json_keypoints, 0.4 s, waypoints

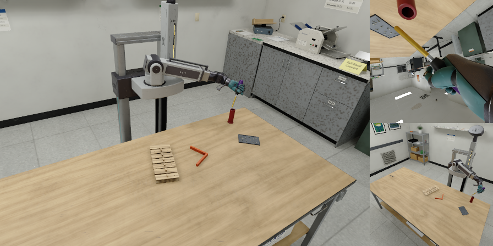R 432 531 1035, 95 -9 29, 26 73 -63, 0, tips 35 66 101, 19 34 78, 5 29 74, -8 26 68, -20 27 68. Base. Camera 1591 -749 1815, -69 47 -55, 53 85 6
{"arm": {"points": [317.4, 542.1, 1000.4, 429.3, 524.1, 1041.2, 434.4, 538.7, 1028.5], "thumb": [35.0, 65.6, 101.0], "index": [19.3, 34.5, 78.0], "middle": [5.4, 29.0, 74.0], "ring": [-7.8, 26.2, 68.4], "little": [-19.6, 27.4, 68.3]}, "base": [0.0, 0.0, 0.000]}

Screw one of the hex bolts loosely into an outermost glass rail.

{"arm": {"points": [330.3, 561.1, 1024.4, 440.4, 512.2, 1025.8, 446.2, 529.1, 1016.8], "thumb": [33.4, 68.3, 99.4], "index": [19.5, 33.2, 76.1], "middle": [5.4, 28.7, 73.7], "ring": [-8.3, 26.9, 61.3], "little": [-17.7, 27.3, 51.2]}}
